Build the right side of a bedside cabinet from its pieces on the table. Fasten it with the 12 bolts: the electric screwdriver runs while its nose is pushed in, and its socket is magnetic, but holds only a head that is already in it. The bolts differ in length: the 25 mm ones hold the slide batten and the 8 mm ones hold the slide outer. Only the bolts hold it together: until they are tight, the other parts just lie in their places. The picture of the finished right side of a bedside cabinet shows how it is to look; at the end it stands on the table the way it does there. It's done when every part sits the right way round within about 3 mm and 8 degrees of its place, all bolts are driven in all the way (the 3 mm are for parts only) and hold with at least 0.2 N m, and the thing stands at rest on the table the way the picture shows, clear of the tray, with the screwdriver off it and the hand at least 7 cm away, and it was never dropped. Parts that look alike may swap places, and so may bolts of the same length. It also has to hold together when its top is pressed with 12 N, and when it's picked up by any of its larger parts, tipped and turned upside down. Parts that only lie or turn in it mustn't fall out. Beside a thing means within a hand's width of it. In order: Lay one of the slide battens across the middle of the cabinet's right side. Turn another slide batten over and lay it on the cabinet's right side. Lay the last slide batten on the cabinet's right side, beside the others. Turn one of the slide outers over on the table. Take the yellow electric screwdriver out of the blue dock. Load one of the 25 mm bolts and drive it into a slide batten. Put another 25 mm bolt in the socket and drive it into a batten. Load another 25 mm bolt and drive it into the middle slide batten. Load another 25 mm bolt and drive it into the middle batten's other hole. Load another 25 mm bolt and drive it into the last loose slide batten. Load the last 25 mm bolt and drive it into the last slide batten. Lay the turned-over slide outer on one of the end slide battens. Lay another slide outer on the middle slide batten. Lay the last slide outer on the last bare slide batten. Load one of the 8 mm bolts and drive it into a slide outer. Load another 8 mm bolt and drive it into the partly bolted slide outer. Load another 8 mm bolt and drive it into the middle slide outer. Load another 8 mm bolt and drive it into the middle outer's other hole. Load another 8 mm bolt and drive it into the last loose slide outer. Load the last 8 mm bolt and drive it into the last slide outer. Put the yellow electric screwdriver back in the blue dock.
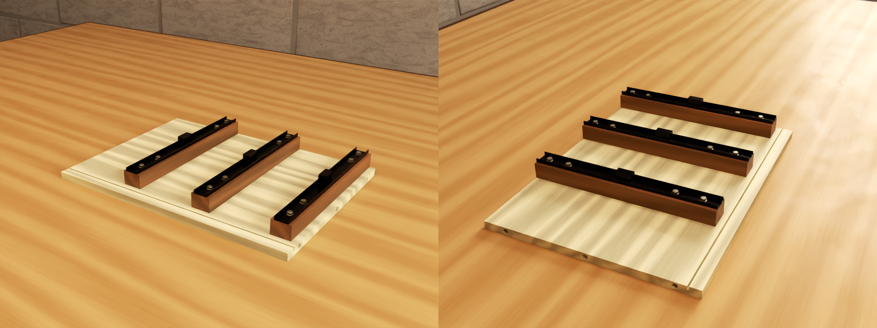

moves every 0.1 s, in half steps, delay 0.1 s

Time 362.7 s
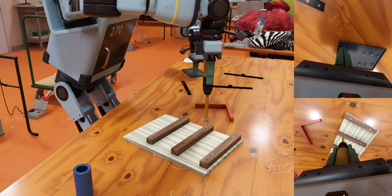C522 R543572459501600500493500400032e468509440 L562618624500600500482500598002e537534691

R501510498
R500510500
R500510500
R500510500
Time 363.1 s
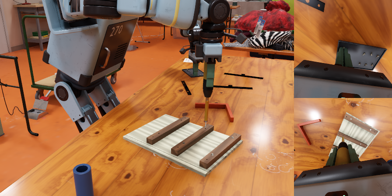C522 R543574459501600500493500400032e469510440 L562618624500600500482500598002e537534691

R500508500
R500508500
R500508500
R499508502
